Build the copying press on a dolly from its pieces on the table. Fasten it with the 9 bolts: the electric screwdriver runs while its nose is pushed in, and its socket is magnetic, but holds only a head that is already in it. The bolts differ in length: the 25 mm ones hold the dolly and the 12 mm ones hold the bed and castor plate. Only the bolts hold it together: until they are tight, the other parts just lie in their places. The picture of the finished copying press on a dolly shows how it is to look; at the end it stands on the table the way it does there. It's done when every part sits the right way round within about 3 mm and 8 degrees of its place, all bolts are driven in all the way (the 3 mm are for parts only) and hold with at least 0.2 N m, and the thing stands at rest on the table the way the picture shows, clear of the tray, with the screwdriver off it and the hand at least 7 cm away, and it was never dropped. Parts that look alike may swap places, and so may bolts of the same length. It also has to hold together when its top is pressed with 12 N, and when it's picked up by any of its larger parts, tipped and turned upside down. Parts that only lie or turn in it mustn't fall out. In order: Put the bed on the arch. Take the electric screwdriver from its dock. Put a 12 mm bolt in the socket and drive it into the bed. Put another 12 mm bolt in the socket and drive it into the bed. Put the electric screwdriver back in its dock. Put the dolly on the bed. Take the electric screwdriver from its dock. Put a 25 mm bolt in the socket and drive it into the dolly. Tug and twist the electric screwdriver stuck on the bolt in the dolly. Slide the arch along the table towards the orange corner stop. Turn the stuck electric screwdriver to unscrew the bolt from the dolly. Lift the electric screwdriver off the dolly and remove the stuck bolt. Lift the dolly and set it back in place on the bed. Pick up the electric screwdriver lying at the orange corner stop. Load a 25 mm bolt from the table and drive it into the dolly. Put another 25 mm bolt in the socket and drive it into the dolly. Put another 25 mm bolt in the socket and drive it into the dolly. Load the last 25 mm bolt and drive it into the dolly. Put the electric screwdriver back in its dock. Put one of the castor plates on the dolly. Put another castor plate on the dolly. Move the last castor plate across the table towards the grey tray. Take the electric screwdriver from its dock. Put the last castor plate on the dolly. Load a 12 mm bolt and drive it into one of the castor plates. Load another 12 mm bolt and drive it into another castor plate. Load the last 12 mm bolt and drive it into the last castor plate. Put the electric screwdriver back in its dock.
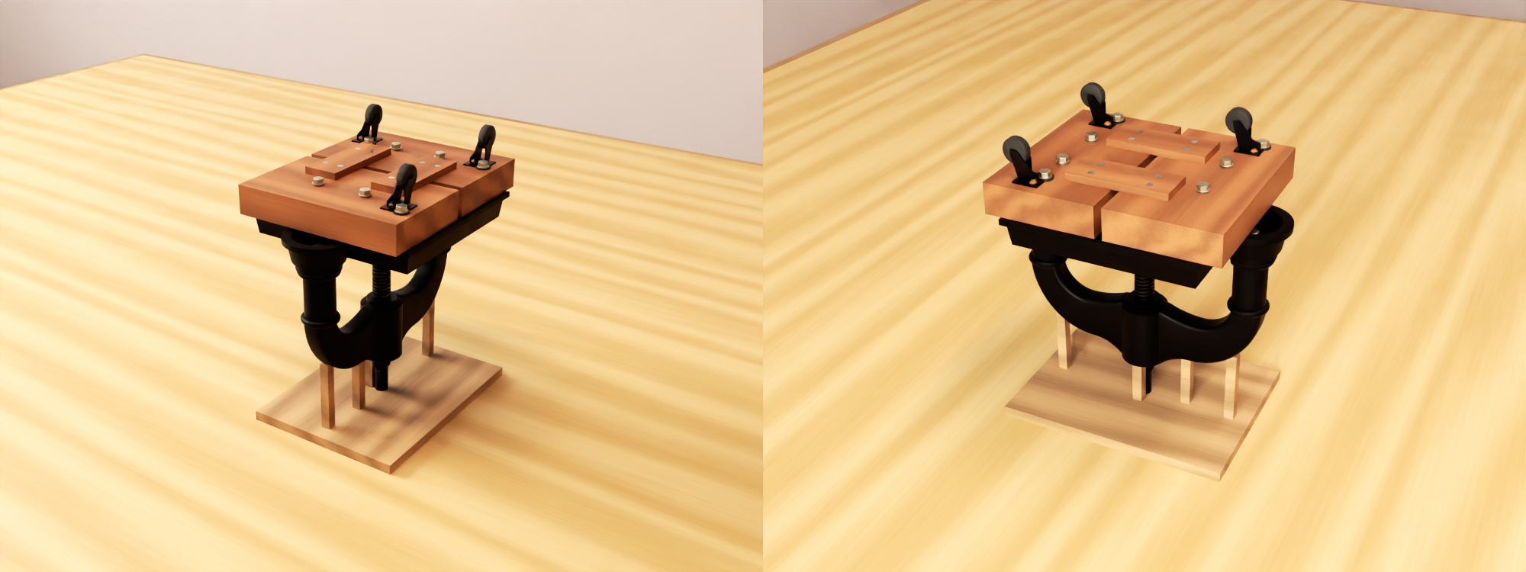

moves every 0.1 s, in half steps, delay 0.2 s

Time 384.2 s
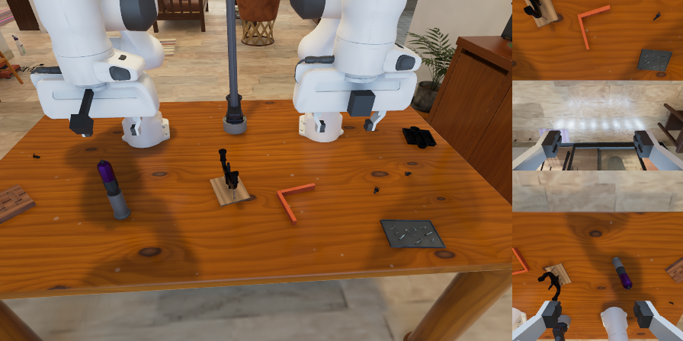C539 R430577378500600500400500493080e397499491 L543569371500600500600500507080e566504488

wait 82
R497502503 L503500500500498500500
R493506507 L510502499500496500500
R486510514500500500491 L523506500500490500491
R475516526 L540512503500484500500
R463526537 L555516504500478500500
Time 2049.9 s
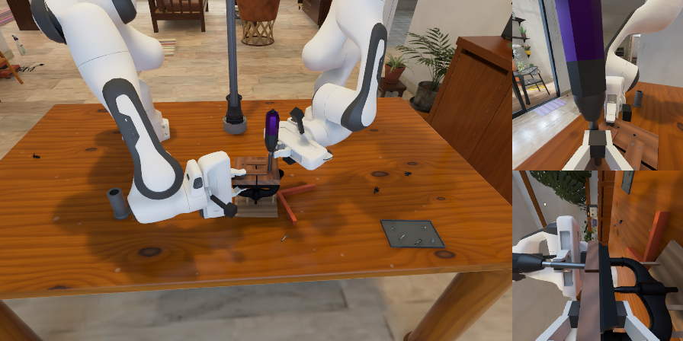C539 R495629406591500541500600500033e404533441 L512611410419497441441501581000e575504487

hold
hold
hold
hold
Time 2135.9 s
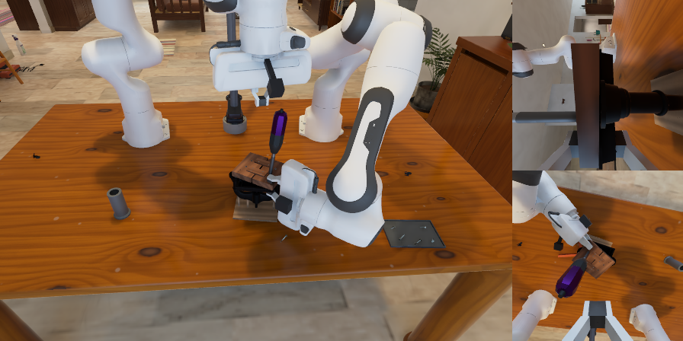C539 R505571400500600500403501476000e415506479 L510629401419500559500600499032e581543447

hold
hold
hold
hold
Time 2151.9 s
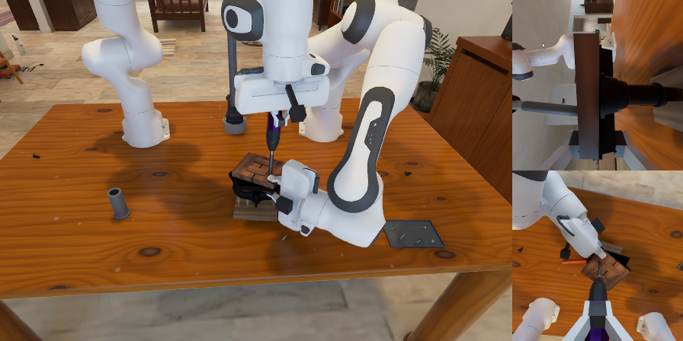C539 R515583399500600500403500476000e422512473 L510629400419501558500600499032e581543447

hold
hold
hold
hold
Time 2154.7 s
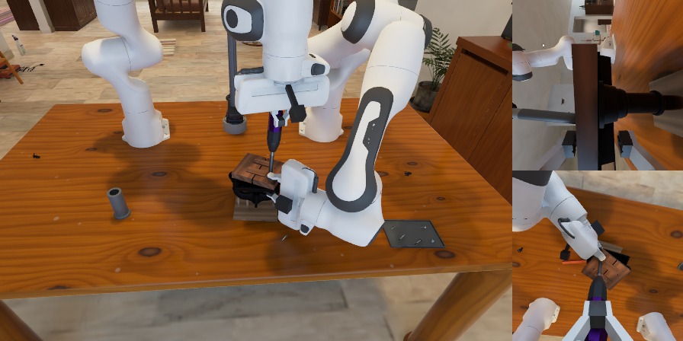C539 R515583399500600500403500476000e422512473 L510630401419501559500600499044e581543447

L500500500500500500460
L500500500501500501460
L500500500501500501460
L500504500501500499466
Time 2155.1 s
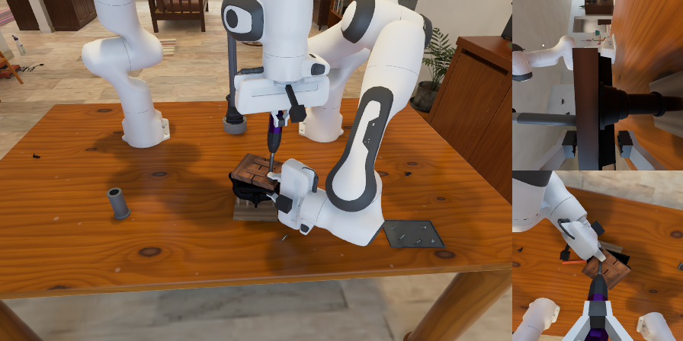C539 R515583399500600500403500476000e422512473 L510630402419501559500600499038e581543447

hold
L501504501499500499500
hold
hold
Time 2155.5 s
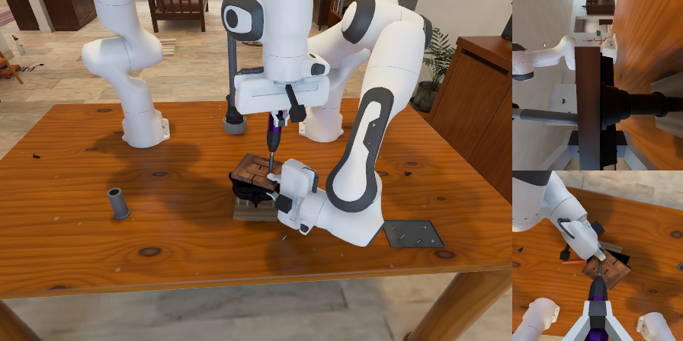C539 R515583399500600500403500476000e422512473 L510629402419500559500600500034e581543447

hold
hold
hold
hold
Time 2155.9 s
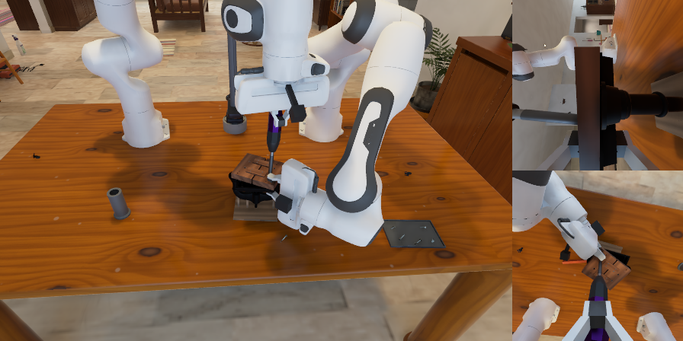C539 R515583399500600500403500476000e422512473 L510629402419500559499600500034e581543447

hold
hold
hold
hold
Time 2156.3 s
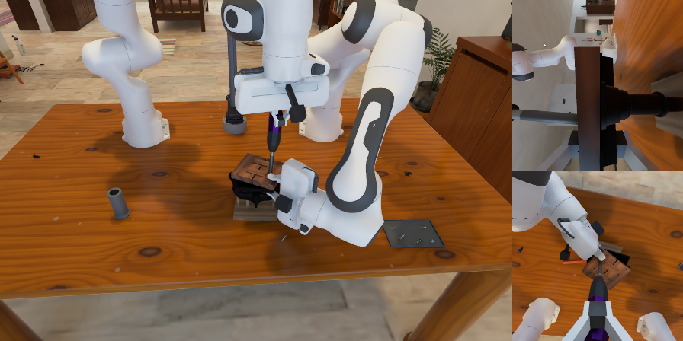C539 R515583399500600500403500476000e422512473 L510629402419499559499600500034e581543447

hold
hold
hold
hold
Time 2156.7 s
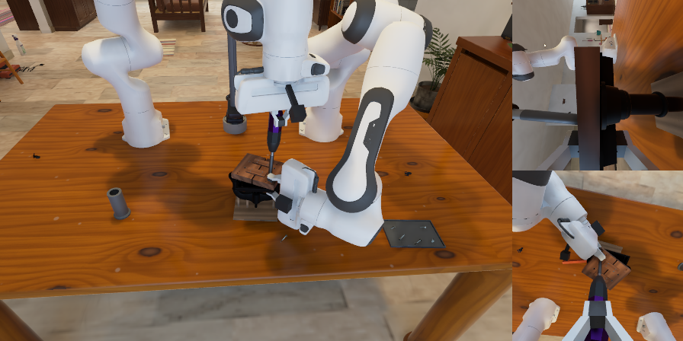C539 R515583399500600500403500476000e422512473 L510629402419500559499600500034e581543447

hold
hold
hold
hold
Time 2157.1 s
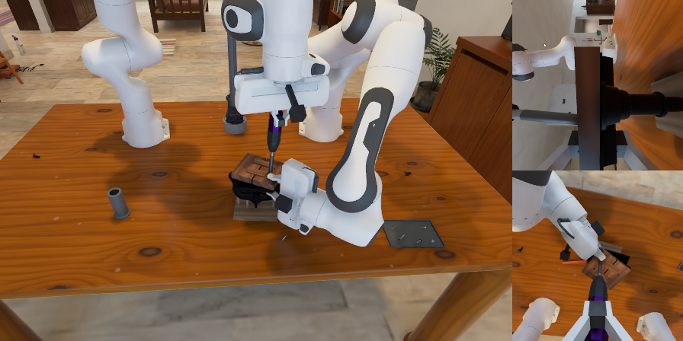C539 R515583399500600500403500476000e422512473 L510629402419500559499600500034e581543447

hold
hold
hold
hold
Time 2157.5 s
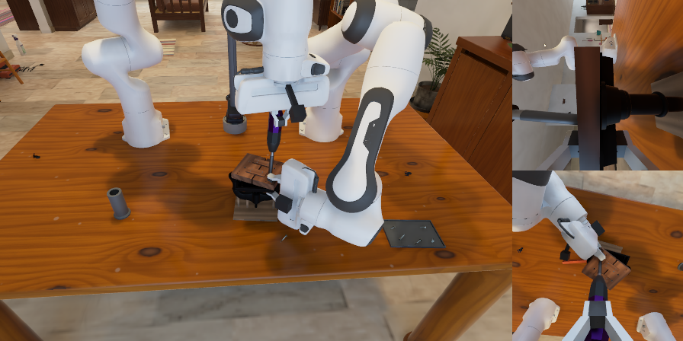C539 R515583399500600500403500476000e422512473 L510629402419500559499600500034e581543447

hold
hold
hold
hold
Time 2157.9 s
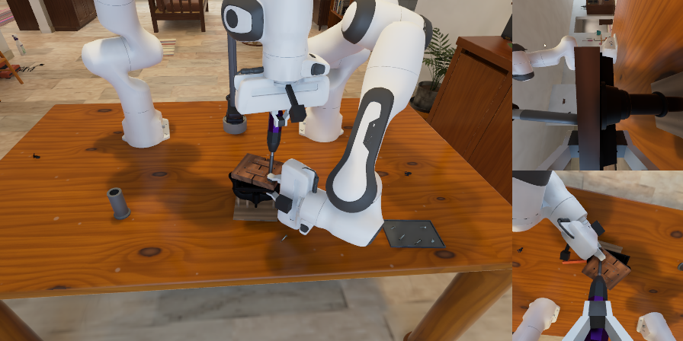C539 R515583399500600500403500476000e422512473 L510629402419500559499600500034e581543447

hold
hold
hold
hold
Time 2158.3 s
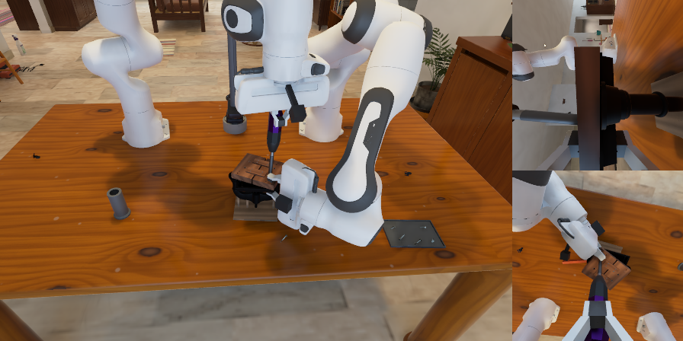C539 R515583399500600500403500476000e422512473 L510629402419499559499600500034e581543447

hold
hold
hold
hold
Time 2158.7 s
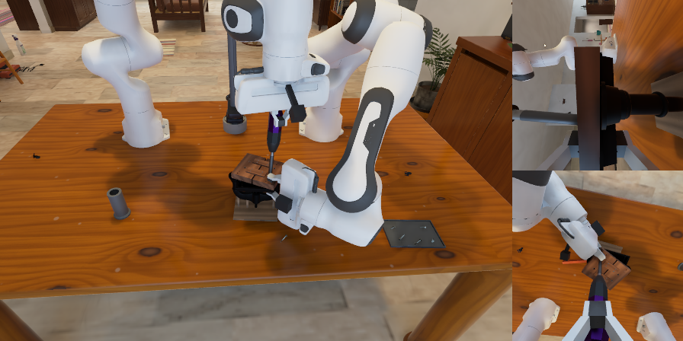C539 R515583399500600500403500476000e422512473 L510629402419500559499600500034e581543447

hold
hold
hold
hold
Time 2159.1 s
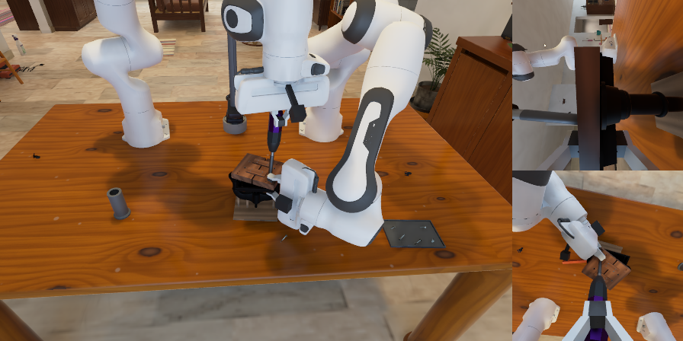C539 R515583399500600500403500476000e422512473 L510629402419500559499600500034e581543447

hold
hold
hold
hold
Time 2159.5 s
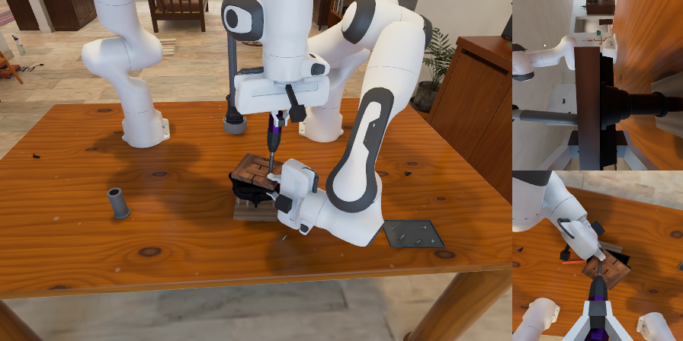C539 R515583399500600500403500476000e422512473 L510629402419499559499600500034e581543447

hold
hold
hold
hold
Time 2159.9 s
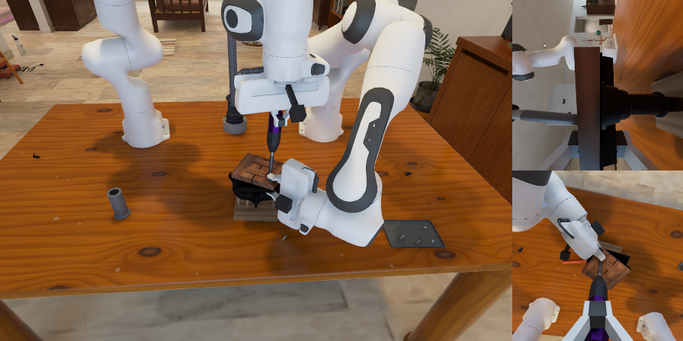C539 R515583399500600500403500476000e422512473 L510629402419499559499600500034e581543447

hold
hold
hold
hold
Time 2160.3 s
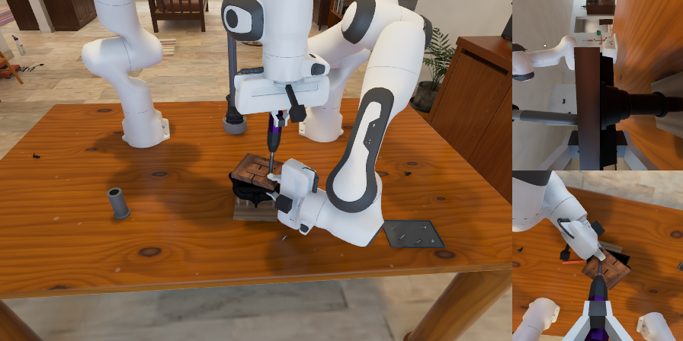C539 R515583399500600500403500476000e422512473 L510629402419499559499600500034e581543447

hold
hold
hold
hold
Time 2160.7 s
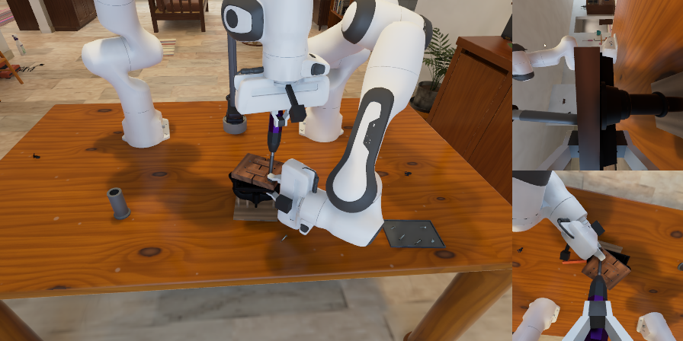C539 R515583399500600500403500476000e422512473 L510629402419499559499600500034e581543447

hold
hold
hold
hold
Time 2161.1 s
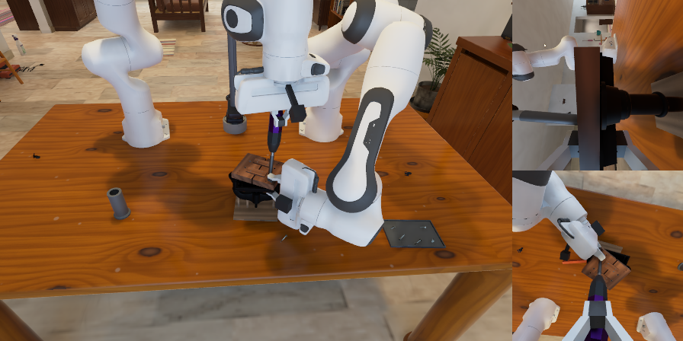C539 R515583399500600500403500476000e422512473 L510629402419499559499600500034e581543447

hold
hold
hold
hold
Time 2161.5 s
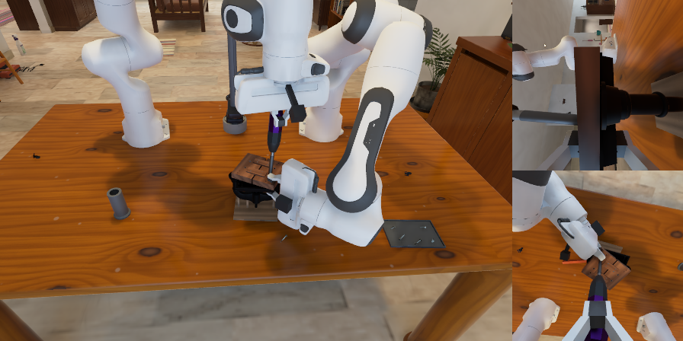C539 R515583399500600500403500476000e422512473 L510629402419500559499600500033e581543447

hold
hold
hold
hold
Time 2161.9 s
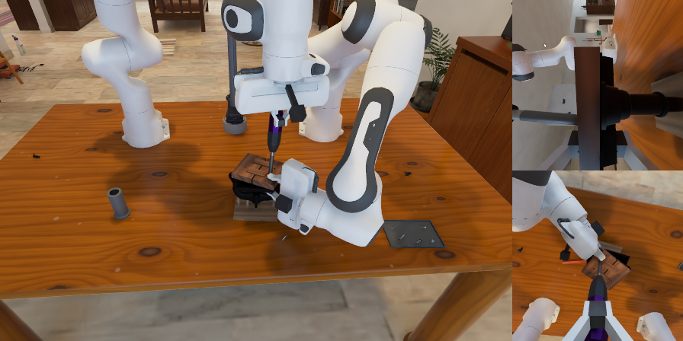C539 R515583399500600500403500476000e422512473 L510629402419500559499600500034e581543447

hold
hold
hold
hold
